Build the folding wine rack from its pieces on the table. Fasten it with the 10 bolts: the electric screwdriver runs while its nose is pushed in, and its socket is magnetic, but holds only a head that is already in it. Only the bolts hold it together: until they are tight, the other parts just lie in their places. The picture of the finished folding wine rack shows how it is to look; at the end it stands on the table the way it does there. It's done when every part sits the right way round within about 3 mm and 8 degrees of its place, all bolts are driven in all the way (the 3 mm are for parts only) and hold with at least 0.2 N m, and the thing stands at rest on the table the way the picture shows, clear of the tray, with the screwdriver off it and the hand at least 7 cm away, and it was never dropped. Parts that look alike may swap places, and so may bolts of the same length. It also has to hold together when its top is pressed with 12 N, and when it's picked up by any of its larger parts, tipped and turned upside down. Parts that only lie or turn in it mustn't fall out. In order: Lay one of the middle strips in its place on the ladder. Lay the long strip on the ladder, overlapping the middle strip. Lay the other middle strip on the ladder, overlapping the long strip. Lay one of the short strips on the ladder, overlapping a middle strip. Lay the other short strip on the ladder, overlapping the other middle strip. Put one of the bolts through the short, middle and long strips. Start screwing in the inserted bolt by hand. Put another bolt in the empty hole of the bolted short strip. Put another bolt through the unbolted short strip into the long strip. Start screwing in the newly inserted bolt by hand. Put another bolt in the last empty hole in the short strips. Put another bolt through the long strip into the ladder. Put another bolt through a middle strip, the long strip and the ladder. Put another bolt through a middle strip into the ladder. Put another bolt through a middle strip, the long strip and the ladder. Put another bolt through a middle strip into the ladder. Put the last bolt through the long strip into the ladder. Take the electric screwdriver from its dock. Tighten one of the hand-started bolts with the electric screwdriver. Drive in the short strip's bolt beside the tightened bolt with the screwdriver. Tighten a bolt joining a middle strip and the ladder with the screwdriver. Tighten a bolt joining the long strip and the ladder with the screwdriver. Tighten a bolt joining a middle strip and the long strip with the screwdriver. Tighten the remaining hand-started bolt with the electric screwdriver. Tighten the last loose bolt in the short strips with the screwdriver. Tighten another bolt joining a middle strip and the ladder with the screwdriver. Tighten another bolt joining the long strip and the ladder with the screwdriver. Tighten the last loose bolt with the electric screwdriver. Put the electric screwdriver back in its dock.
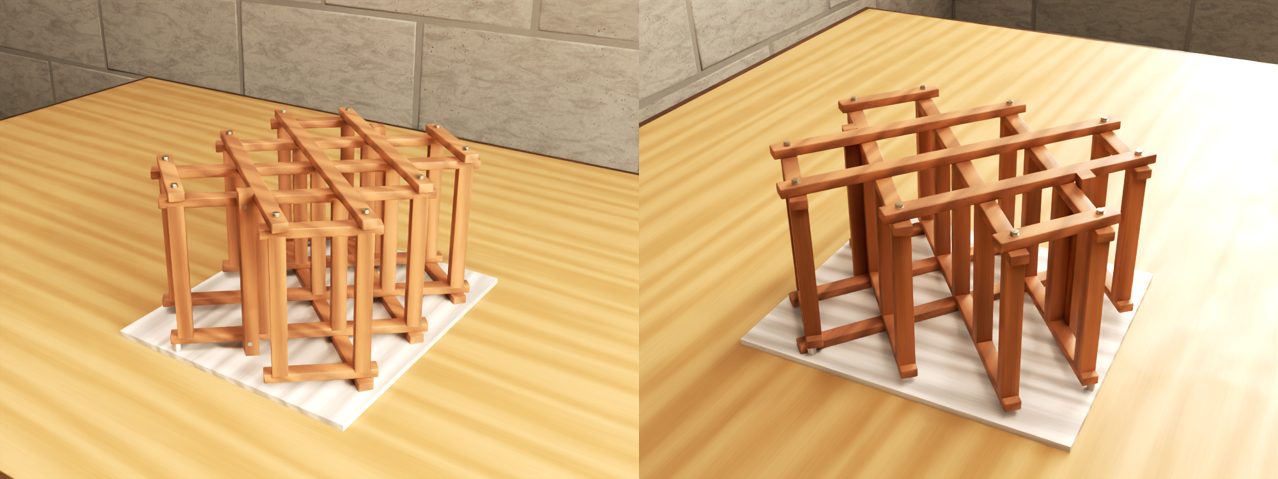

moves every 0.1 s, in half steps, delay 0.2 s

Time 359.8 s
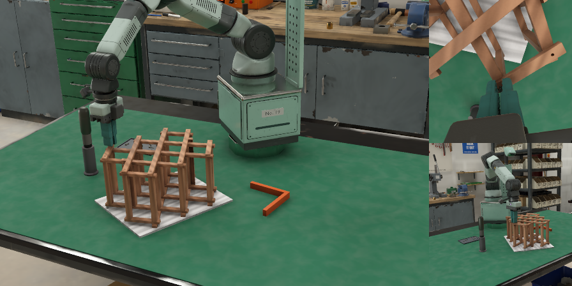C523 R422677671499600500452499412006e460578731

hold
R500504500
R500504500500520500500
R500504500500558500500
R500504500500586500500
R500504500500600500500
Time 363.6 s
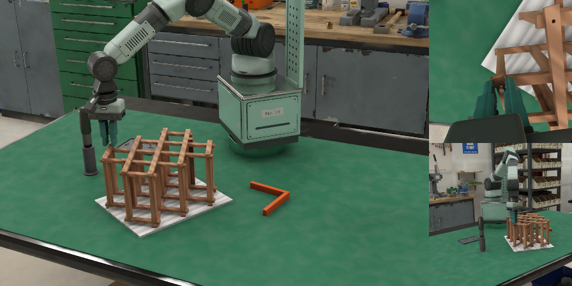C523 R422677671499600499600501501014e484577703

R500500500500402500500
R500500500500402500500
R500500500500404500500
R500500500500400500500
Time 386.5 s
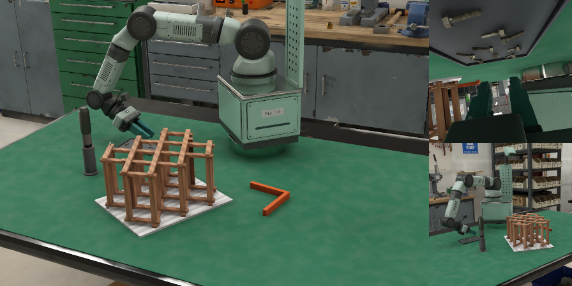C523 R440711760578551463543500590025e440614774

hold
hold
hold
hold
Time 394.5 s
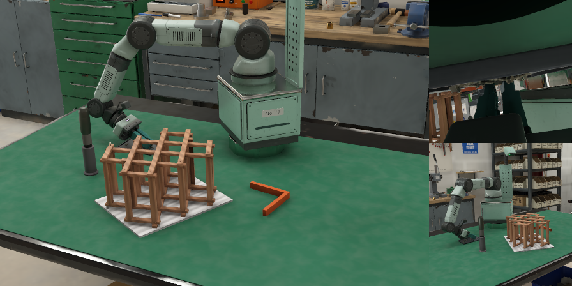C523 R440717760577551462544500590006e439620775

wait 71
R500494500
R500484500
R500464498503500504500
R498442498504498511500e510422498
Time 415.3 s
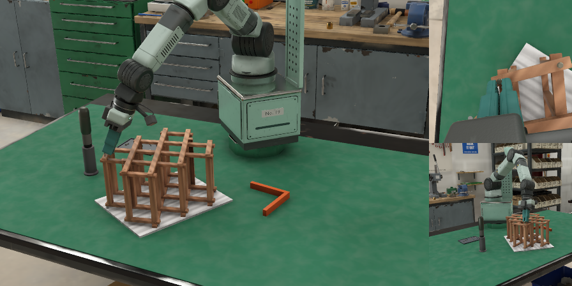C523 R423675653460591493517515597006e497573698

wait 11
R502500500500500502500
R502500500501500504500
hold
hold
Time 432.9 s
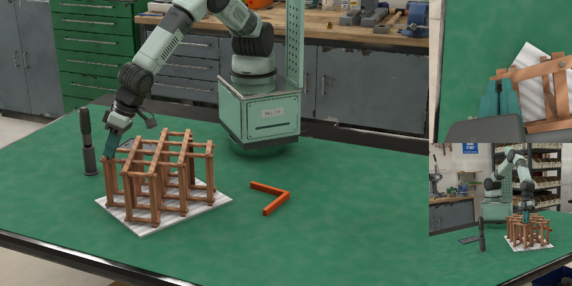C523 R423678652460591493517515597006e497575697

hold
hold
hold
hold
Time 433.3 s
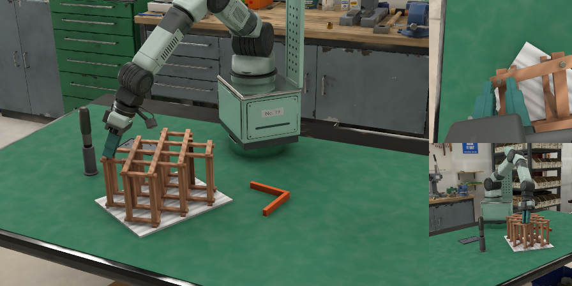C523 R423678652460591493517515597016e497575697

hold
hold
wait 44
R500490500
R500480502500500500505
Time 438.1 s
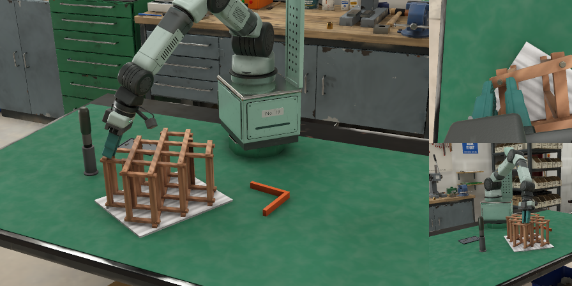C523 R423678652460591493517515597016e497575697

R501474516499504492500
R502474536497512482500
R499478563496520476500
R500486585493522471500
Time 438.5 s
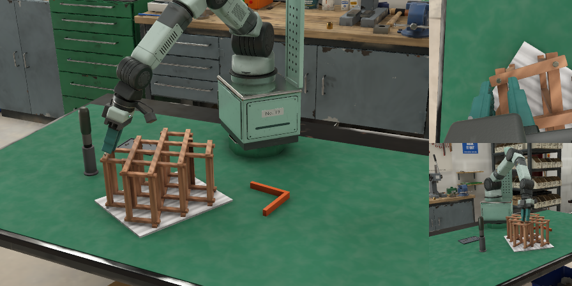C523 R423673656465593493522515596021e495571701

R501492597493522469500
R501494601493522469504
R504498605491522469500e461476568
R506502605489522469500
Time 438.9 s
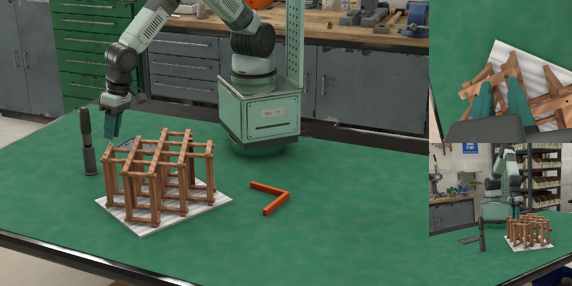C523 R423671672481598493537514592021e489565711

R508506604489522469500
R509506602487522472500
R510506606485524470500
R511506602485522470500
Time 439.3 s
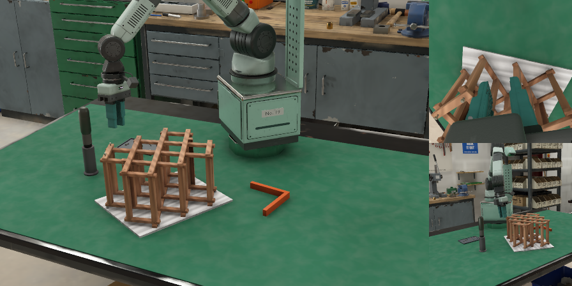C523 R424672697503599485556510582025e479560729

R514508603483522472500
R517512601481522475500
R517514601479522475500
R519516598479520475500
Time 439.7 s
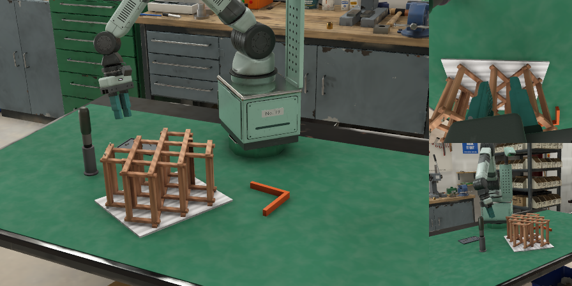C523 R427673718518594471570508571025e471559745

R521518600478522475500
R521522600478522475500
R523524596476520478500
R523524596474520480500
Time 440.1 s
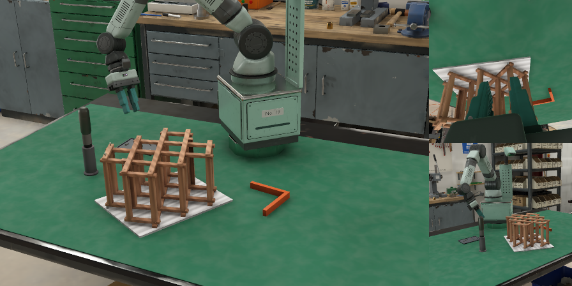C523 R431677739528584454581504558025e464563762

R524530593475522482500
R525540589475522482500
R521556576473520484500
R514572558475518486500
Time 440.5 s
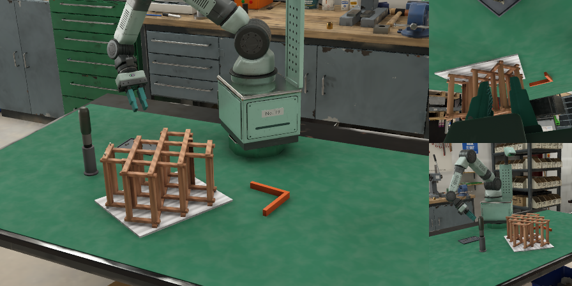C523 R435682756530572437589503546025e459570776

R508584537480514489500
R506590523483512493500
R502588510487510494500
R501580504489508496500
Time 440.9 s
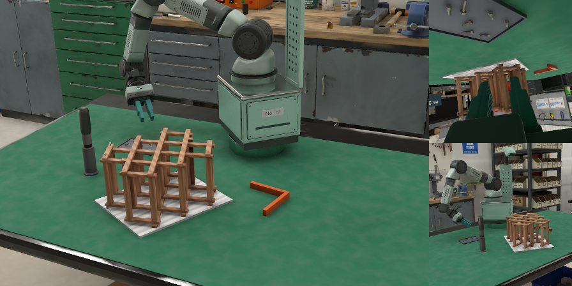C523 R438700767528556422594501534025e451593796

R500560500493506497500
R500542500
R498522498
hold
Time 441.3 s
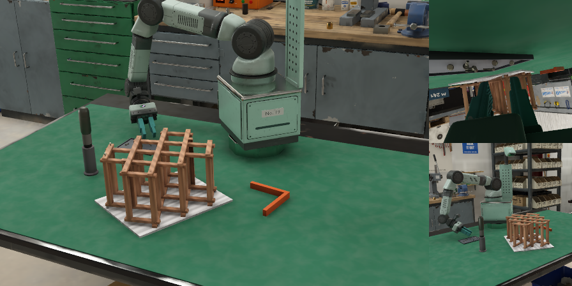C523 R438713768526550417595500530025e448608801

hold
hold
hold
hold
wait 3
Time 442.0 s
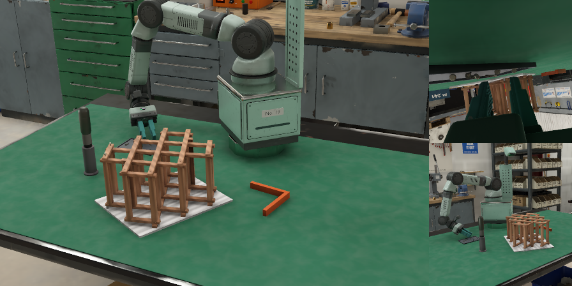C523 R438714768526551418595500530025e448608801

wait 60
R500502500500500500488
R500506500500504500500
R500510500
R500512500500504500500
R500512498
R500510500
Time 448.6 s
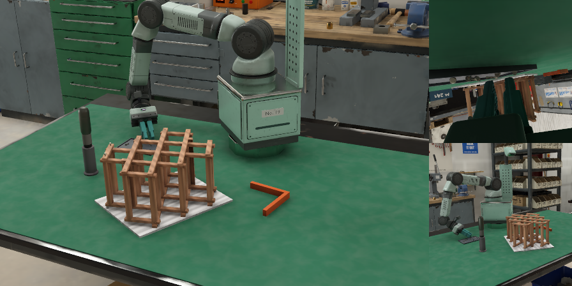C523 R438716767524551417596500528013e448610802

R500506500
hold
R500500500500500500487
hold
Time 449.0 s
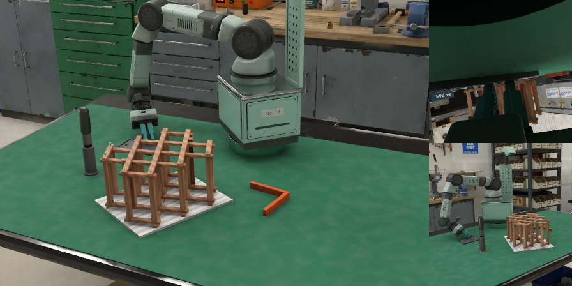C523 R438717767523551417596500527013e448611802

hold
hold
hold
hold
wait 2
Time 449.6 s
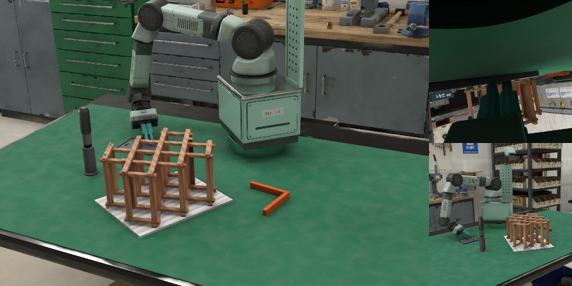C523 R438717767523551417596500527006e448611802

hold
hold
hold
Re507500515
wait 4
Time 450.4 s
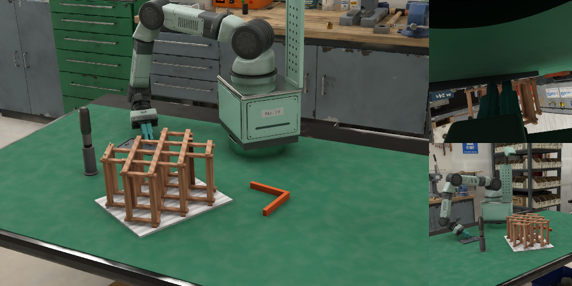C523 R438717767523551417596500527006e449611804

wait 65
R500498500
R500488500
R500470500502498500500
R500446500507496503500
R502426500511492504500
R502408498515488506500
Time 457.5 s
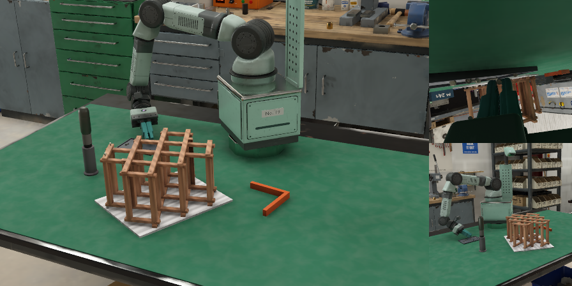C523 R438715767524551417596500527006e449608803

R500396488517486507500
R499398472522484508500
R500410455524484510500
R499424433524482512500
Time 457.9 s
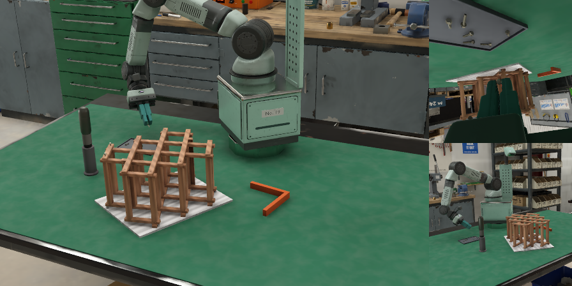C523 R438694766527562426594501535006e455581792

R498442415525482514500
R497458401525480514500
R500468396523482514500
R507474397521482517500
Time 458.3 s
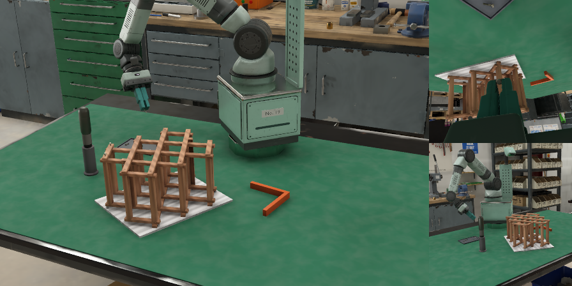C523 R438680754529575440589502546006e462567778

R513476396521482519500
R519478397521482519500
R523482401521482519500
R532482401519482519500
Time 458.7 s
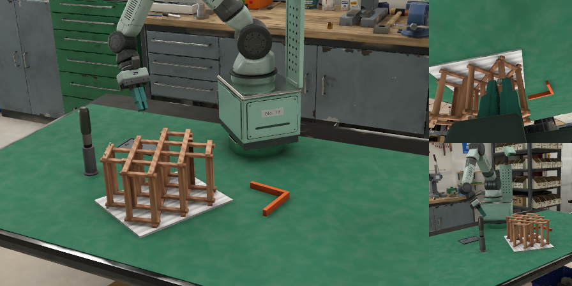C523 R440674729525588459581504559006e473555756

R536484402520482521500
R540486404518482521500
R545488405518482521500
R551488406516482524500
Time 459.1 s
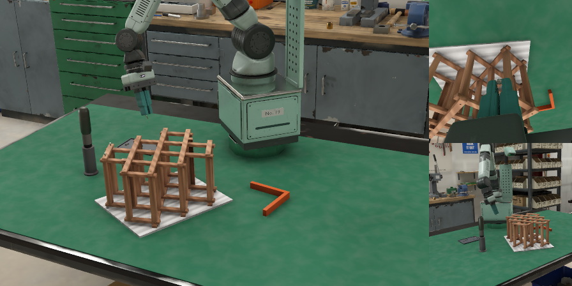C523 R447670709516596476571506570006e485550741

R555490409516482524500
R560492413514482524500
R563494416514482524500
R569496417512482524500
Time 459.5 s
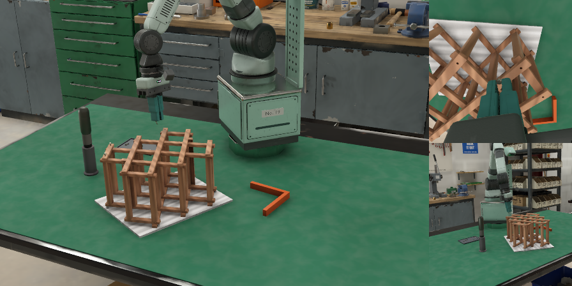C523 R458668689503599489560508579006e500548728

R574498420513480526500
R578498424513480526500
R579498428511482527500
R582502433509482527500
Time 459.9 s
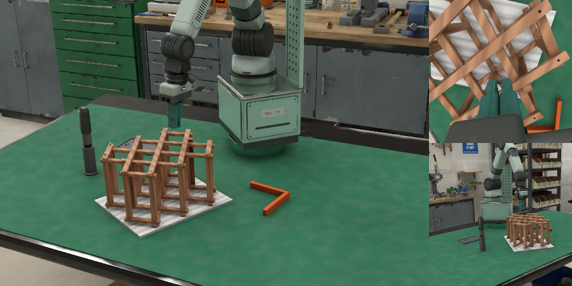C523 R473667672485599497547510588006e517549717

R580504435508482525500
R571506443508482523500
R559510455507486519500
R534518474504490513500
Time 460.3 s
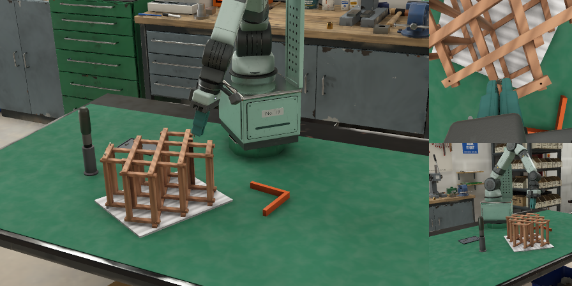C523 R489667659468595500534511593006e535554708

R511522492
hold
hold
R500500500
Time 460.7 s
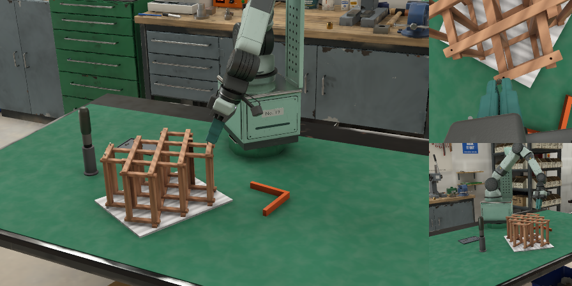C523 R495671654461592501527511596006e542558705

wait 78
R500502500
R500508500500504500500
R498514498502508498500
R498518498
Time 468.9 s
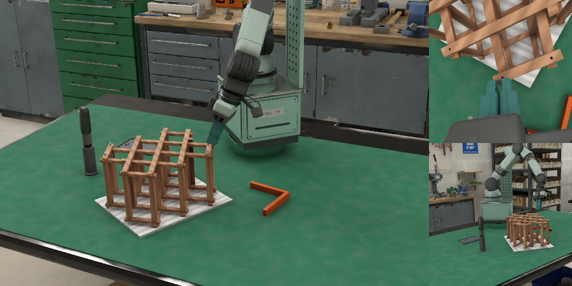C523 R495671654461592501527511596006e541558705

R498518500
R500512500500502500500
hold
hold
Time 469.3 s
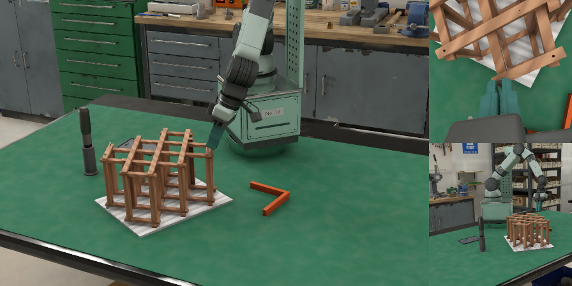C523 R495675654462592503531510595006e541561702

hold
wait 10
R500502500
R500504500
R500506500
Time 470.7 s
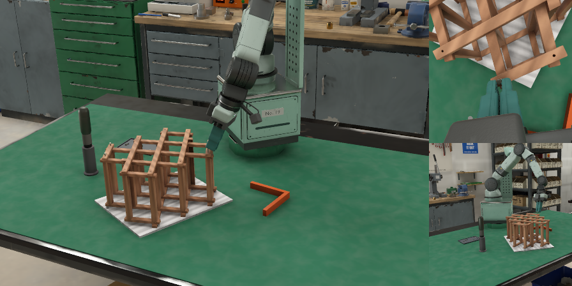C523 R495675654462592503532510594006e541561701

R500506500
R500508500
R500508500
R500508500
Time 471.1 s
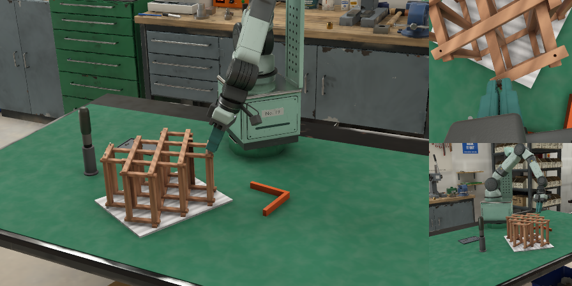C523 R495677654462592503532510594006e541562701

hold
hold
hold
hold
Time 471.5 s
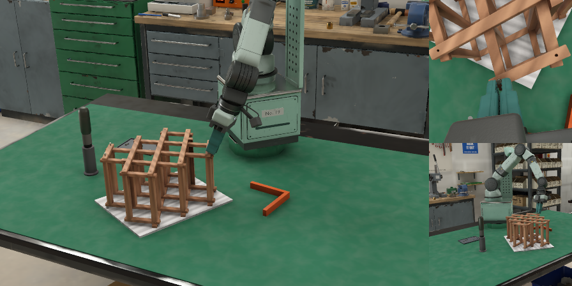C523 R495678654462592503532510594006e541562700

Re510502500
hold
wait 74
R500500500502504502500
R500500500502508502500
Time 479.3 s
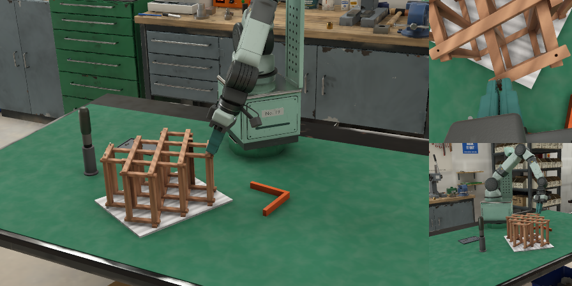C523 R495678654462592503532510594006e542563700

hold
hold
hold
hold
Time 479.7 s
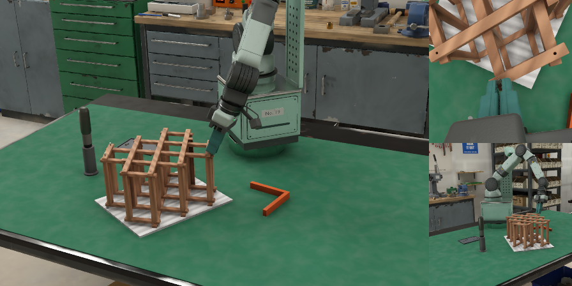C523 R495678654461592505535509593006e543563699

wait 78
R500502500
hold
hold
hold
hold
hold
hold
R500500500500500500514
R500500500500500500510
hold
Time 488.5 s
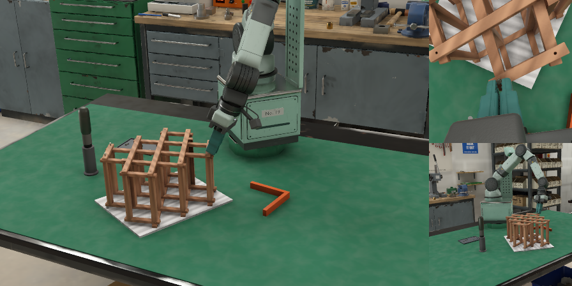C523 R495678654461592505535509593006e543563699

hold
hold
hold
hold
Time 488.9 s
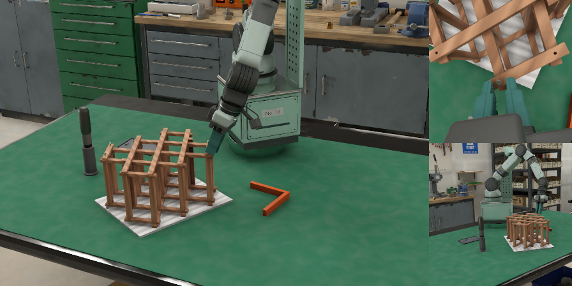C523 R495678654461592505535509593016e543563699

hold
hold
hold
hold
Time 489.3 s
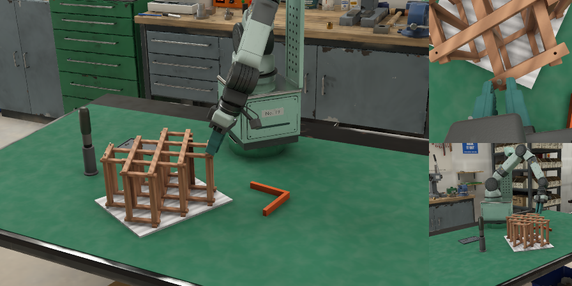C523 R495678654461592505535509593016e543563699

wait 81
R500500500500500498500
R498500500499500494500
R496500503498500488500
R496500503497498480500
R494500503496498474500
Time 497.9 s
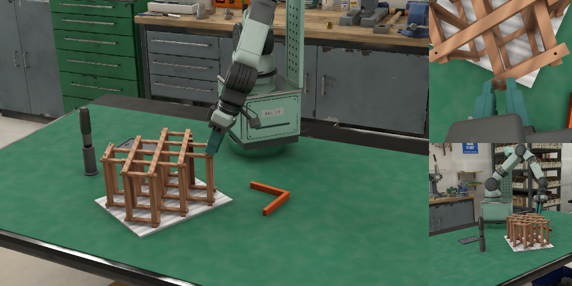C523 R495678654464593505535509593016e542563699

R492498503496498466500
R494498503496498466500
R494496501495500468500
R496498501496500474500
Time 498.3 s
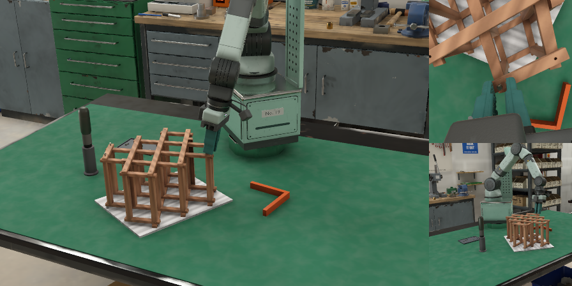C523 R493678655486599502535504594016e524559703

R496498501497500480500
R498500500498480488500
R500500500499444496500
R500500500500414500500
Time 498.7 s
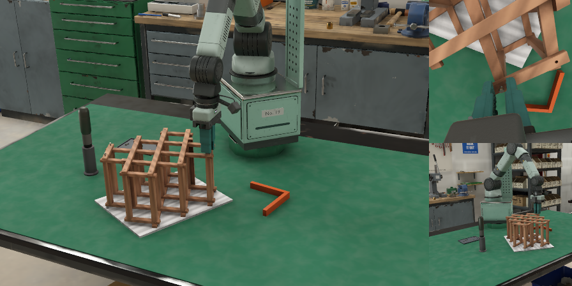C523 R493677655499600499530501595016e514558706

R500500502500402500500
R498500502500402500500
R500500500500402500500
R500500500500400500500
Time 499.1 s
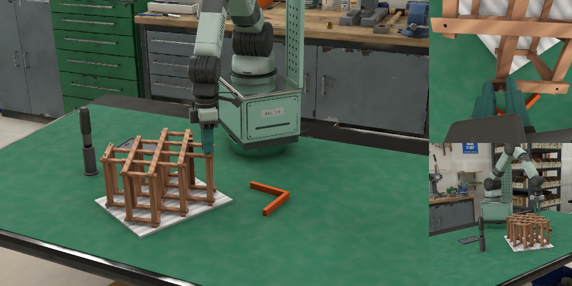C523 R493677655500600499475501597016e510558707

R500500500500402500500
R500500500502400500500
R500500500500400500500
R500500500500400500500
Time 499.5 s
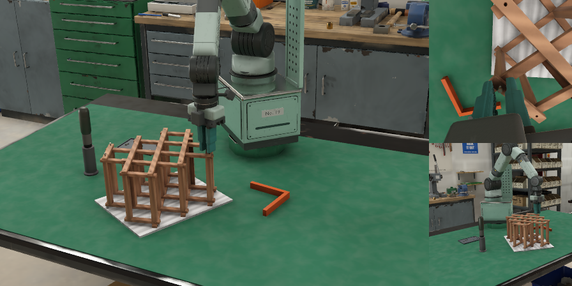C523 R493677655500600499412500548016e501559710

R500500500500402500500
R500500500500402500500
R500500500500400500500
R500500500500400500500
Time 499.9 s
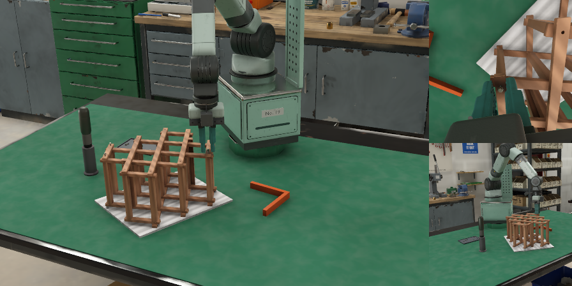C523 R493677655500600499402500479016e494560712

R500500500500402500500
R500500498500420500500
R500502500500456500500
R500500500
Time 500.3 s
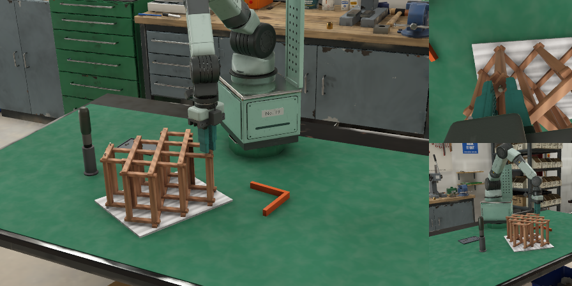C523 R493677655500600499433500426016e489562714

hold
hold
hold
hold
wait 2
